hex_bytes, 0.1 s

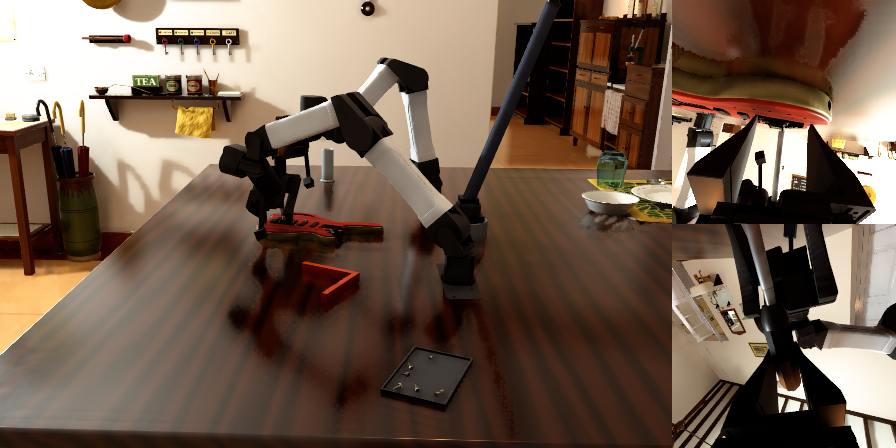R -137 315 1643, -42 -2 -91, 91 -6 -42, 27. L -141 465 1594, 23 65 72, -95 0 30, 66. Camera 1262, 0 28 96, 100 -1 0

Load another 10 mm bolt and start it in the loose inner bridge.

7FF8108008008037E9C818008008008008008001EE
